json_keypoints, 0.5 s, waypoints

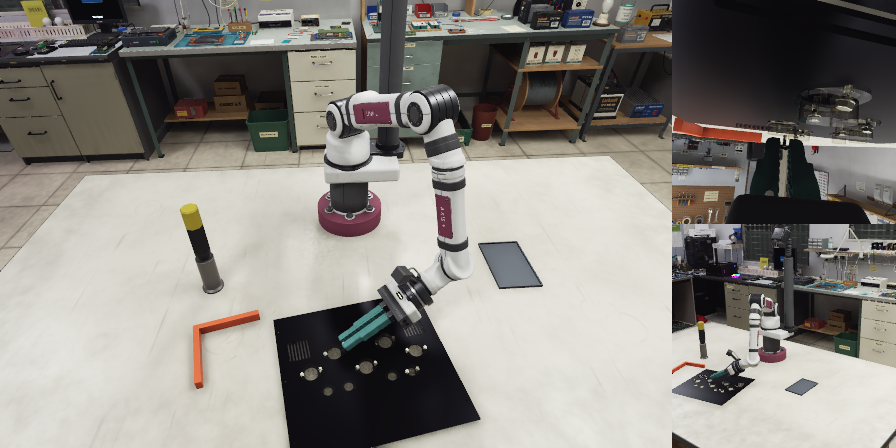R 424 -21 36, 33 -83 -45, 93 38 -1, 6. Camera 883 -28 675, -78 -1 -62, 2 100 -3
{"arm": {"points": [383.9, 78.9, 89.3, 411.6, -25.6, 35.7, 435.8, -15.8, 35.4]}}

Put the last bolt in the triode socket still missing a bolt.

{"arm": {"points": [384.7, 78.8, 78.7, 415.2, -24.6, 25.1, 433.8, -17.1, 24.9]}}
